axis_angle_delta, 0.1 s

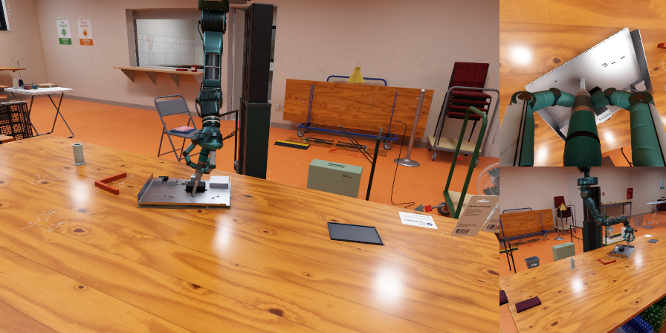R 161 478 117, 27 -3 -96, 39 -91 13, 24, tips 0 -21 136, 18 10 136, -16 9 136. Base. Camera 199 1485 494, -19 -92 -34, -98 19 5

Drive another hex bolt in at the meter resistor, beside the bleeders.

position: -0.2 0.0 0.1; rotation: 0.46 -0.89 0.05 0.3; gripper: 0.9; thumb: 0.0 1.4 -0.9; index: -1.9 -1.4 -1.7; middle: 1.7 -1.3 -1.6
base: 0.0 0.0 0.0
